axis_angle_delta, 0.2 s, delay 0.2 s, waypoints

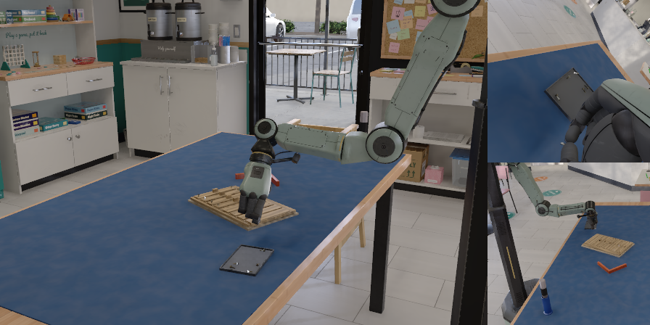R 549 -123 44, 12 -4 -99, 32 95 0, 0, tips 22 46 128, 25 66 131, 8 53 85, -13 50 75. Base. Camera 757 1294 637, -12 -95 -28, -99 12 -1

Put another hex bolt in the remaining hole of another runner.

position: -0.1 -9.1 0.6; rotation: -0.34 -0.78 -0.52 16.5; thumb: 0.0 0.1 -0.1; index: 0.0 -0.2 -0.1; middle: 0.0 0.0 0.1; ring: 0.0 0.0 0.0
